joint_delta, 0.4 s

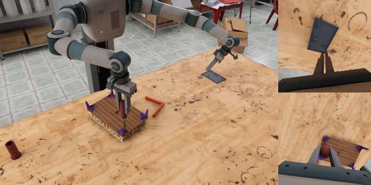R joints 94 30 -94 61 -85 89 -79, 766 -272 973, -1 2 -100, -94 -34 0, 35. L joints 70 52 -78 51 -85 102 29, 583 539 821, -38 -22 -90, 50 -86 0, 7. Torso joints 698. Base. Camera 1458 -644 1684, -66 44 -62, 55 83 0

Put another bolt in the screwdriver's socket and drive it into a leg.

R495502499504498495503465 L500500500500500500500502 B500500500
